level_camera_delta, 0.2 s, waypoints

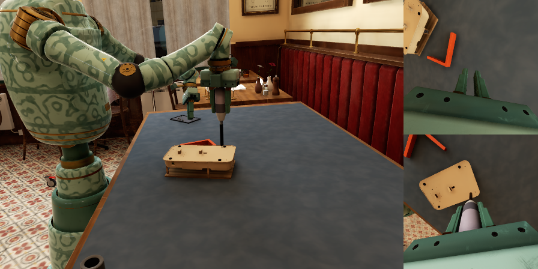R 45 236 958, -1 100 3, 94 2 -35, 33. L -75 372 1403, -2 85 -53, -32 50 80, 15. Base. Camera 465, -2 31 95, 100 6 0

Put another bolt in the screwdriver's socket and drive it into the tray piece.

R509510488497495499490 L500508558517527486501 B500500500
